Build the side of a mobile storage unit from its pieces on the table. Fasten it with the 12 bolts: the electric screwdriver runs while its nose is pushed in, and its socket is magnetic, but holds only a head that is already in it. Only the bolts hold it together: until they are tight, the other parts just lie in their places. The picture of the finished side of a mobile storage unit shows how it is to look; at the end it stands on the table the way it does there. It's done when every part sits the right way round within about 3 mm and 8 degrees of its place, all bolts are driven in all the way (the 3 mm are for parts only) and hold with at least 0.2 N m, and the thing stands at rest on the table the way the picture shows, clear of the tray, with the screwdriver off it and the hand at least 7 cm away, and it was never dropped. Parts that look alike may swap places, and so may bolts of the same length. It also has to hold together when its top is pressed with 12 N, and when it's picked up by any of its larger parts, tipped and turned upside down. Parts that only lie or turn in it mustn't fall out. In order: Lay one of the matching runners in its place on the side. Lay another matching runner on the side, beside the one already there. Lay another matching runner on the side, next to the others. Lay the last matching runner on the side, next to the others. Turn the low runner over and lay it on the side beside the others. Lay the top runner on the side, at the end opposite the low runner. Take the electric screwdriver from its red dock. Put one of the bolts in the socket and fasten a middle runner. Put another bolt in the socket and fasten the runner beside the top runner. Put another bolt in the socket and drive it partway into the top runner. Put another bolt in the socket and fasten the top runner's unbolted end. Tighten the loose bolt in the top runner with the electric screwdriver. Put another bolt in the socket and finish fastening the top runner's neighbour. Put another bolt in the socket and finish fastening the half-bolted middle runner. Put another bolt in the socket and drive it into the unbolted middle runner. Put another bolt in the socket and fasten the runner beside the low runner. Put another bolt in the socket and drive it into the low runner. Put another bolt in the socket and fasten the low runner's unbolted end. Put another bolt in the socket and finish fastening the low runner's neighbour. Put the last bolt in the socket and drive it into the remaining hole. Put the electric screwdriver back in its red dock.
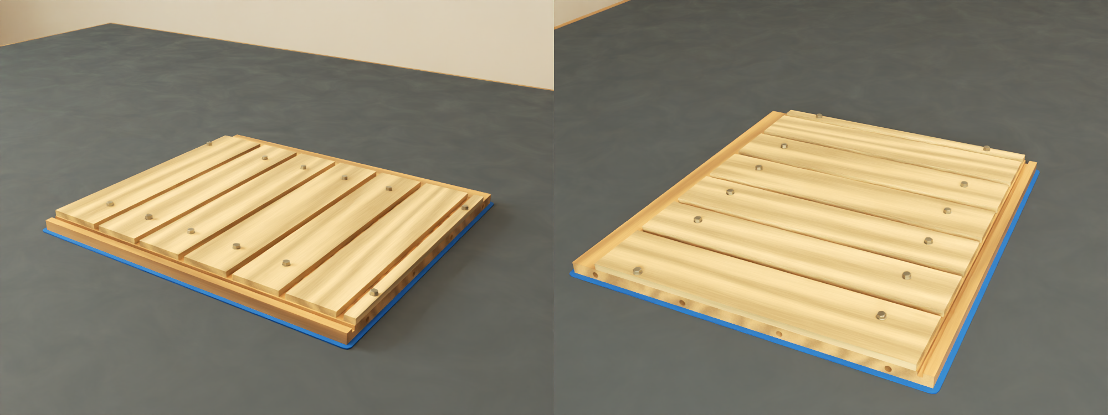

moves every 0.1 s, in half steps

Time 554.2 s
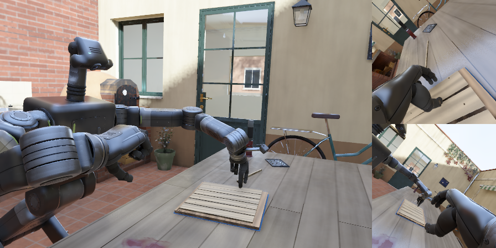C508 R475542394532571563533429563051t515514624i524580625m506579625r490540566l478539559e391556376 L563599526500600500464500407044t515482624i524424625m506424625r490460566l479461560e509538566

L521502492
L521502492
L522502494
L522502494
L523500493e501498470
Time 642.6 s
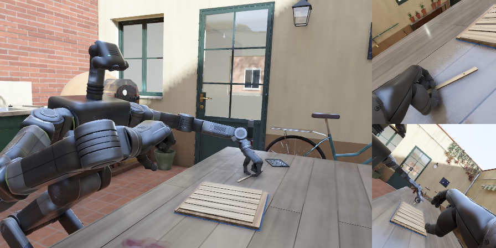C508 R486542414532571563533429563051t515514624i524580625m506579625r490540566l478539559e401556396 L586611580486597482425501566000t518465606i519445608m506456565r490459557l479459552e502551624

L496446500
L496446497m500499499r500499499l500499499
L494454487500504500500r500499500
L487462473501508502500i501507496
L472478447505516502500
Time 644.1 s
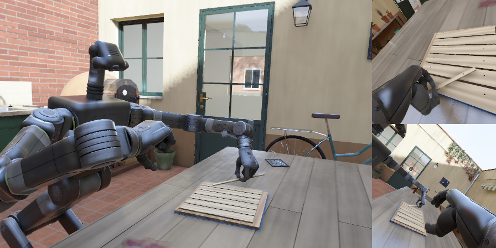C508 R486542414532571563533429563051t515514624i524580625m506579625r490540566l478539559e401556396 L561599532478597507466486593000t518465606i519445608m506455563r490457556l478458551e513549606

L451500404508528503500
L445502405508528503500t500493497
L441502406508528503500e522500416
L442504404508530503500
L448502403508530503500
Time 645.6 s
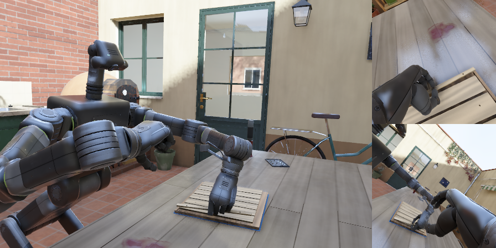C508 R485542414533571563533429562051t515514624i524580625m506579625r490540566l478539559e401556396 L526602465489591541534465587000t518465607i519445608m506455563r490457556l478458551e512548537

hold
hold
hold
hold
hold
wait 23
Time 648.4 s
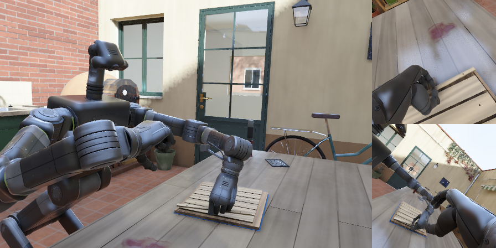C508 R485543414533571563533429562051t515514624i524580625m506579625r490540566l478539559e401556396 L526602465489591541534465587000t518465607i519445608m506455563r490457556l478458551e512548537

Lt500493497
L499500503500502500500
L501504502500504500500
L502508499500504500500
L502512499
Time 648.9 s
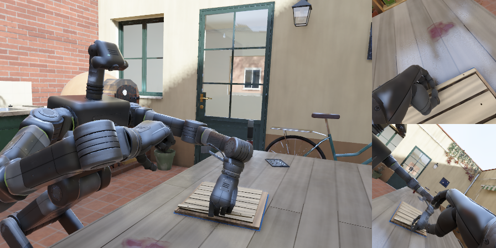C508 R485543414533571563533429562051t515514624i524580625m506579625r490540566l478539559e401556396 L527603465489591541536465587000t518465607i519445608m506455563r490457556l478458551e511549536

L500516500
L499520503
L500514504
hold
L501498502
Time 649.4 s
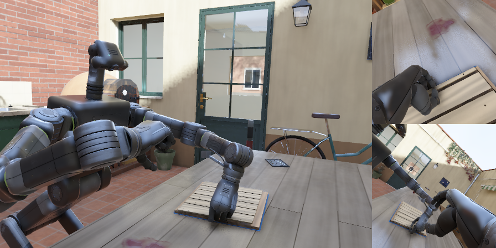C508 R485542414533571563533429562051t515514624i524580625m506579625r490540566l478539559e401556396 L527607465490591541536465587000t518465607i519445608m506455563r490457556l478458551e510551535

hold
hold
hold
L497498504
L497500504
L497502504
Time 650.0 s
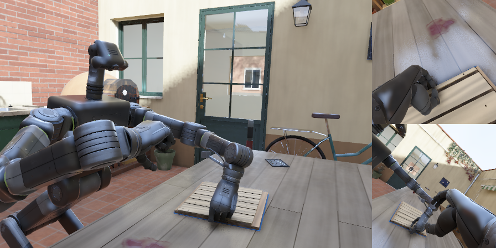C508 R485542414533571563533429562051t515514624i524580625m506579625r490540566l478539559e401556396 L527607465490591541536465587000t518465607i519445608m506455563r490457556l478458551e510551535

L497502504
L497502504
L497502504
L497502504t500494497
L499498503
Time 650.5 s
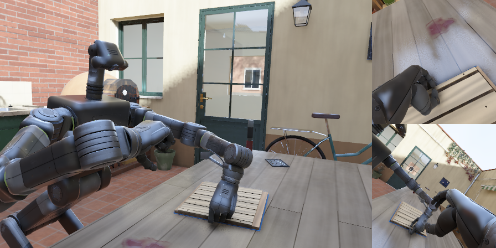C508 R485542414533571563533429562051t515514624i524580625m506579625r490540566l478539559e401556396 L527608465490591541536465587000t518465606i519445608m506455563r490457556l478458551e510551535

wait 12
Lt500493497
hold
hold
hold
hold
hold
hold
hold
hold
hold
hold
hold
Li501506497
hold
L498498505
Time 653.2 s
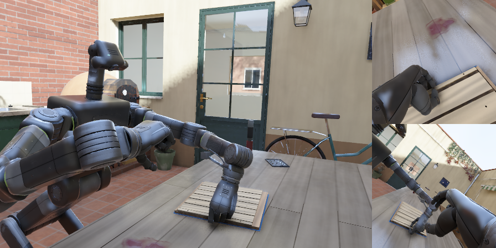C508 R485542414533571563533429562051t515514624i524580625m506579625r490540566l478539559e401556396 L527608465490591541536465587000t517465607i519445608m506455563r490457556l478458551e510551535

L498498505500498500500i501506496
hold
L499498503
hold
hold
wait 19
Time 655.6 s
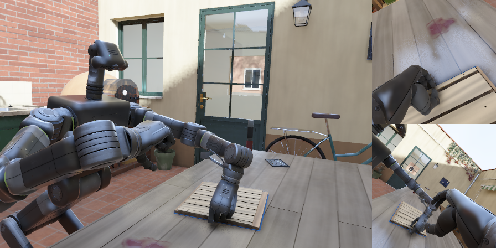C508 R485543414533571563533429562051t515514624i524580625m506579625r490540566l478539559e401556396 L527608465489591541535465587000t517465607i519445608m506455563r490457556l478458551e510551535

L497500504
hold
hold
hold
hold
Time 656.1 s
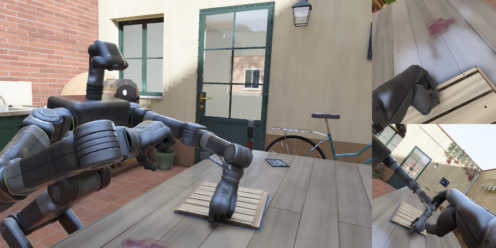C508 R485543414533571563533429562051t515514624i524580625m506579625r490540566l478539559e401556396 L526608465489591541535465587000t517465607i519445608m506455563r490457556l478458551e510551535

hold
Lt500495498i501505498
Lt500499499i500501499
Lt500501500i500499500
Lt500502500i500498500
Lt500502500
hold
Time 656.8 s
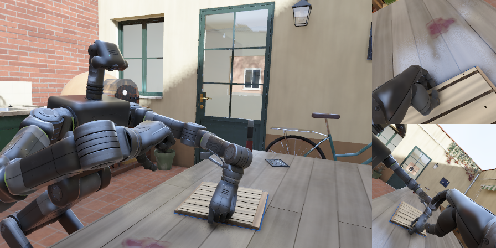C508 R485543414532571563533429562051t515514624i524580625m506579625r490540566l478539559e401556396 L526608465489591541535465587002t517467606i519444608m506455563r490457556l478458551e510551535

hold
Lt500499500i499498500m500501504r500501503l500501503
Lt500502500i499494500m500501505r500502504l500502504
hold
hold
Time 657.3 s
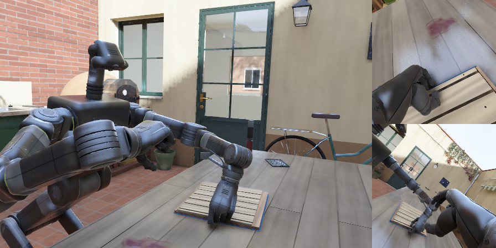C508 R485542414533571563533429562051t515514624i524580625m506579625r490540566l478539559e401556396 L526608465489591541535465587006t517469606i518438608m506456567r490459560l479460555e510551535

Lm500500503r500500503l500501502
Lt500499500m500500505r500500504l500501503
Lm500500505r500500505l500501504
Lm500500502
Lm500500502
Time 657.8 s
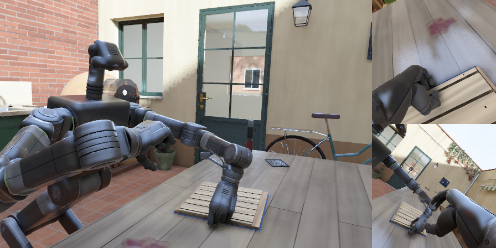C508 R485542414533571563533429562051t515514624i524580625m506579625r490540566l478539559e401556396 L526608465489591541535465587007t517469606i518437608m506457573r490459565l478461559e510551535

hold
hold
L499494503
L499488503
L498482501
L498478501
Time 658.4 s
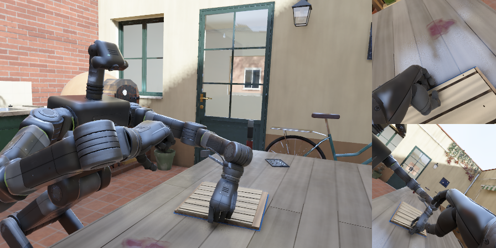C508 R485542414533571563533429562051t515514624i524580625m506579625r490540566l478539559e401556396 L526606465489591541535465587007t517468606i518437608m506457574r490459566l478461559e511551535

L499482503
L499490503
hold
hold
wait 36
R497492504e509506505 L499492503
